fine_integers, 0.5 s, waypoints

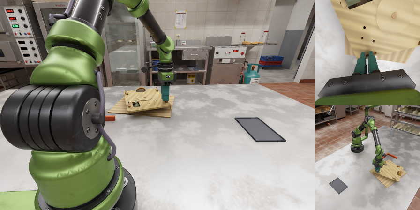R 445 -174 60, 0 0 -100, 99 15 0, 11. Camera -174 -122 314, 90 -2 -43, -3 -100 -1
44451,-17396,6012,20483,23814,-13,1142

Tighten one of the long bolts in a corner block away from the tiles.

44112,-17817,5981,9195,30057,-124,1142
